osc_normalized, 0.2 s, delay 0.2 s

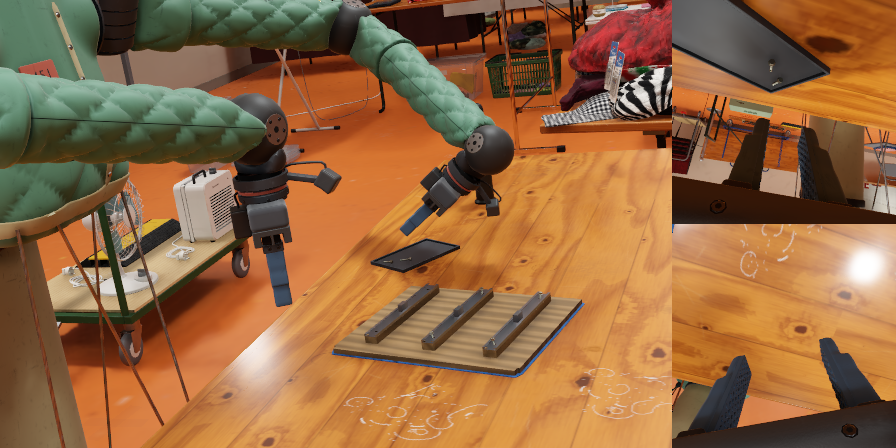R 599 -211 202, 0 -1 -100, 50 -87 1, 60. L 559 388 81, -77 -7 -63, 7 -100 3, 26. Camera 1191 -1274 635, -41 87 -29, 91 38 -15

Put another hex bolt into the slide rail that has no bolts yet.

[0.000, 0.001, 0.000, 0.000, 0.000, 0.000, -0.09, -0.015, 0.018, -0.078, 0.004, 0.022, 0.008, 0.53]
